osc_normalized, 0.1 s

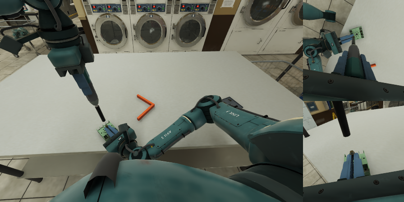R 404 74 61, 84 48 -24, 50 -87 0, 4. L 414 75 286, 0 1 -100, 100 1 0, 28. Base. Head -17 46. Camera 106 -24 498, 66 -21 -72, -30 -95 0

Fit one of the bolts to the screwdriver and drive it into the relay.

[0.000, 0.000, 0.000, 0.000, 0.000, 0.000, 0.93, 0.000, 0.001, -0.051, 0.000, 0.000, 0.000, 1.00, 0.000, 0.000, 0.000, 0.000, 0.000]
